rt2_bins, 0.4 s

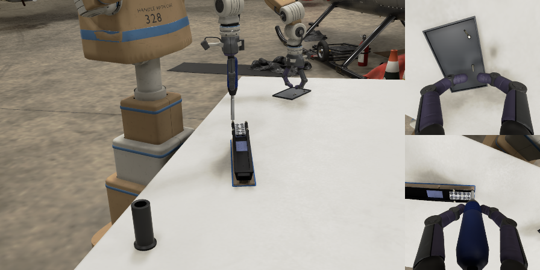R 462 -164 190, 0 1 -100, -49 87 0, 25, tips 0 -21 145, 0 21 146. L 461 365 31, -1 0 -100, 92 -38 -1, 15, tips 0 16 129, 0 -16 131. Base. Camera 1106 -1340 558, -51 78 -37, 85 52 -6

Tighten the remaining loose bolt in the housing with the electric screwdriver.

0 128 127 126 128 128 128 234 128 128 128 128 128 128 128 128 128 128 128 128 224 128 128 128 128 128 128 128 128 128
